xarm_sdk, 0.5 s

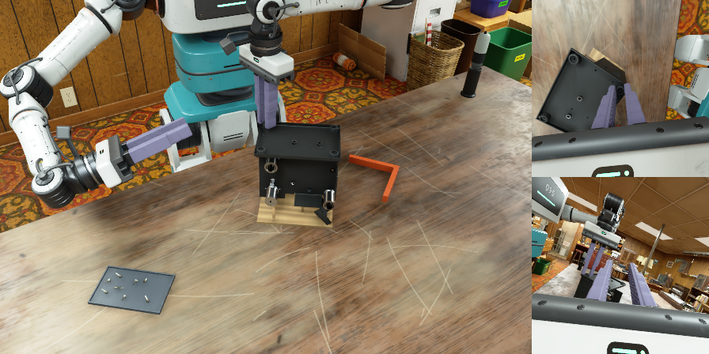R 453 -221 286, -2 97 26, 97 -5 24, 32. L 371 -17 209, 0 1 -100, -96 -27 0, 17. Base. Camera 1245 -359 798, -73 28 -63, 37 93 -1
right.set_servo_cartesian([453.1, -221.2, 286.5, 43.8, -69.3, -134.6])
right.set_gripper_position(211)
left.set_servo_cartesian([370.6, -16.6, 209.4, -179.9, 0.3, -74.3])
left.set_gripper_position(113)
base.move(0.0, 0.0, 0.0)

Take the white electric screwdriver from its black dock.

right.set_servo_cartesian([454.6, -222.9, 284.5, 45.7, -69.5, -136.3])
right.set_gripper_position(72)
left.set_servo_cartesian([370.6, -16.6, 209.6, -179.9, 0.3, -74.3])
left.set_gripper_position(192)
base.move(-0.2, 0.0, 0.0)
